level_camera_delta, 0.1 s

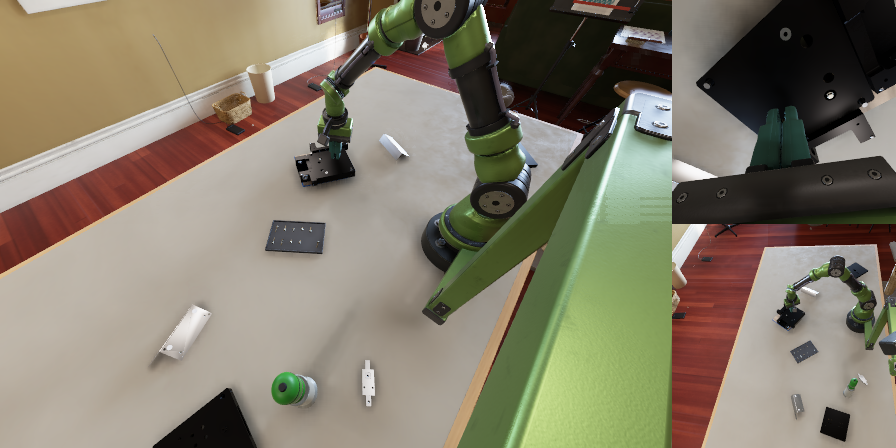R -1 487 640, 1 99 15, -98 -2 17, 6. Camera 537, 0 81 59, 100 0 0

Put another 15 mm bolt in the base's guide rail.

R500503500500500500494
